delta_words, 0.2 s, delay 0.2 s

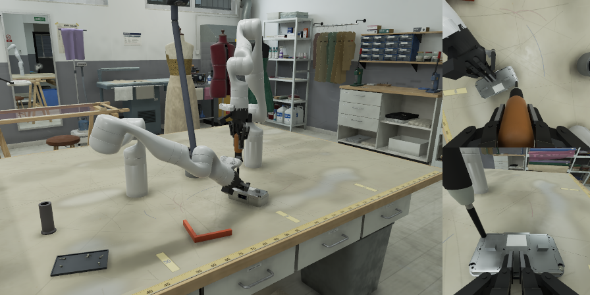R 88 532 1327, 49 56 66, 80 0 -60, 8. L 73 369 1423, 0 100 -1, -46 1 89, 36. Camera 599, 0 27 96, 100 0 0

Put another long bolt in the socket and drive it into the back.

R down 7 tipaway 0 open 1 L down 5 away 1 tipaway 0 close 16
